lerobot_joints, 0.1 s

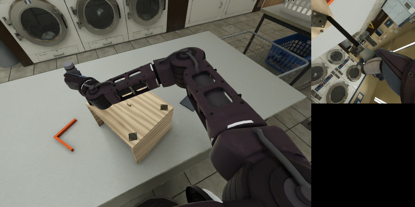R joints 84 21 -106 97 -10 -55 12, 640 32 332, 96 -26 -7, 25 96 -13, 0, tips 30 53 86, 17 30 60, 5 28 60, -7 25 55, -18 24 55. Torso joints 741. Base. Head -26 51. Camera 119 -34 696, 56 -27 -78, -44 -90 0
{"j1.pos": 83.8, "j2.pos": 21.5, "j3.pos": -105.5, "j4.pos": 96.8, "j5.pos": -10.4, "j6.pos": -54.9, "j7.pos": 11.6, "grip.pos": 0, "thumb_x.pos": 29.7, "thumb_y.pos": 53.0, "thumb_z.pos": 86.2, "index_x.pos": 16.8, "index_y.pos": 29.7, "index_z.pos": 60.1, "middle_x.pos": 5.0, "middle_y.pos": 28.4, "middle_z.pos": 59.7, "ring_x.pos": -7.3, "ring_y.pos": 25.1, "ring_z.pos": 55.2, "little_x.pos": -17.7, "little_y.pos": 23.9, "little_z.pos": 54.9, "t1.pos": 741.2, "forward.pos": 0.0, "left.pos": 0.0, "turn_left.pos": 0.0, "pan.pos": -25.8, "tilt.pos": 51.4}

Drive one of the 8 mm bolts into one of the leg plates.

{"j1.pos": 66.9, "j2.pos": 22.8, "j3.pos": -82.7, "j4.pos": 96.9, "j5.pos": -10.9, "j6.pos": -51.6, "j7.pos": -10.3, "grip.pos": 0, "thumb_x.pos": 28.4, "thumb_y.pos": 55.6, "thumb_z.pos": 85.2, "index_x.pos": 18.5, "index_y.pos": 38.7, "index_z.pos": 45.9, "middle_x.pos": 5.4, "middle_y.pos": 36.4, "middle_z.pos": 47.7, "ring_x.pos": -8.6, "ring_y.pos": 35.3, "ring_z.pos": 45.4, "little_x.pos": -17.7, "little_y.pos": 32.8, "little_z.pos": 38.9, "t1.pos": 741.7, "forward.pos": -0.1, "left.pos": 0.0, "turn_left.pos": 0.0, "pan.pos": -25.7, "tilt.pos": 51.4}
